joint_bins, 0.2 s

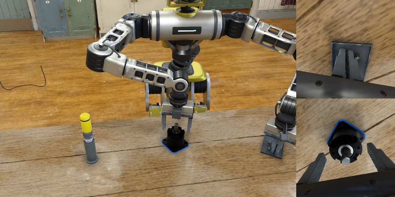R joints 89 25 -106 109 -96 75 -82, 374 -59 844, 1 0 -100, 23 97 0, 84. L joints 72 59 -94 94 -102 71 -2, 442 321 776, 1 0 -100, -63 -78 -1, 4. Torso joints 384. Base. Camera 1177 -194 1535, -82 3 -57, 3 100 0

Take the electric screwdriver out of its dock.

137 136 135 134 138 136 136 196 128 128 128 128 128 128 128 1 128 128 128 128
